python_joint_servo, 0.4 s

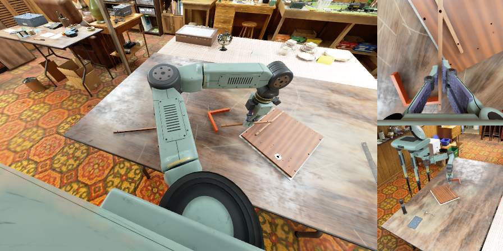R joints -40 100 86 110 80 90 -6, 674 -127 824, 0 0 -100, -91 -42 0, 6. Torso joints 582. Base. Head 19 53. Camera 226 24 1302, 56 19 -80, 32 -95 0
arm.servo_j([-0.692, 1.740, 1.507, 1.916, 1.388, 1.579, -0.097])
arm.gripper.move(0.006)
torso.move(0.582)
base.move(0.000, 0.000, 0.000)
head.move(0.326, 0.932)

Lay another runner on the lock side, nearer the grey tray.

arm.servo_j([-0.459, 1.764, 1.542, 1.816, 1.372, 1.553, -0.418])
arm.gripper.move(0.000)
